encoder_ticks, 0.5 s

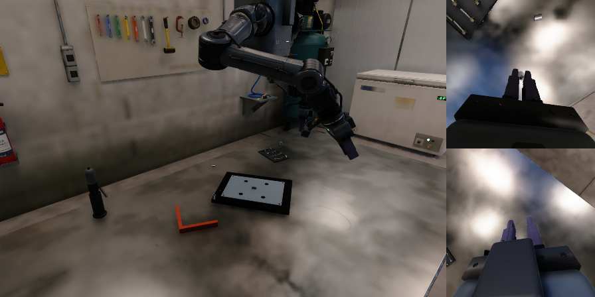R joints 8 75 -24 102 -46 -6 67, 487 -420 262, 47 28 -84, 52 -86 0, 26. L joints -25 24 -41 124 24 -89 30, 192 130 119, -1 0 -100, -13 99 0, 13. Torso joints 578. Base. Camera 541 -1264 608, -48 78 -40, 85 52 -1
2142,2896,1776,3213,1521,1974,2808,26,1758,2318,1584,3455,2326,1032,2384,13,578,0,0,2048

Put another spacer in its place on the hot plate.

2143,2897,1777,3211,1521,1976,2807,26,1758,2314,1585,3453,2325,1033,2382,0,578,3,-20,2031
